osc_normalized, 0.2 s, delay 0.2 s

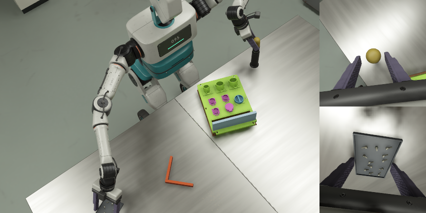R 556 -744 18, 21 -45 -87, 91 42 0, 96. L 367 327 182, 21 37 -91, 86 -52 0, 62. Base. Camera 1211 -631 1663, -49 21 -85, 58 80 -14

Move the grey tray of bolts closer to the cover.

[-0.024, 0.050, 0.060, 0.001, 0.006, -0.013, -0.30, 0.000, 0.000, 0.000, 0.000, 0.000, 0.000, 0.04, 0.000, 0.000, 0.000]
